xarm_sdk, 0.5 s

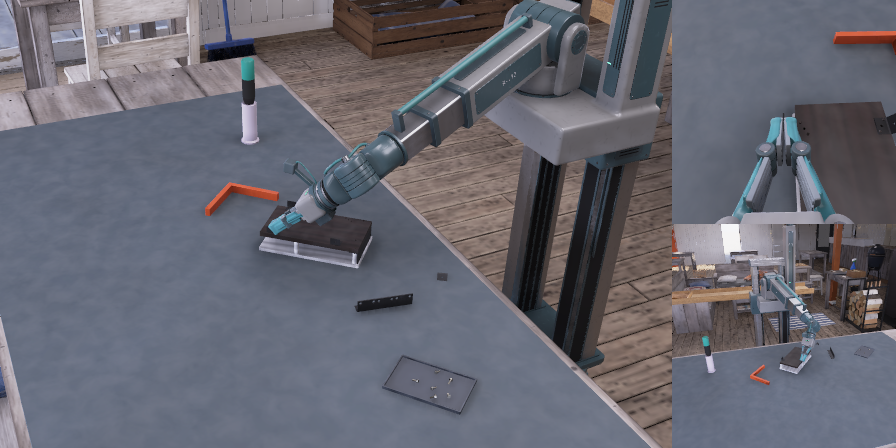R 722 34 82, 56 -50 -66, -67 -74 -1, 1. Base. Camera 1324 1510 1097, -38 -75 -54, -90 44 2
arm.set_servo_cartesian([722.4, 34.2, 82.1, -179.5, -48.3, -42.6])
arm.set_gripper_position(5)
base.move(0.0, 0.0, 0.0)

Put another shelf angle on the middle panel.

arm.set_servo_cartesian([712.4, 24.9, 77.9, -179.5, -48.4, -42.6])
arm.set_gripper_position(0)
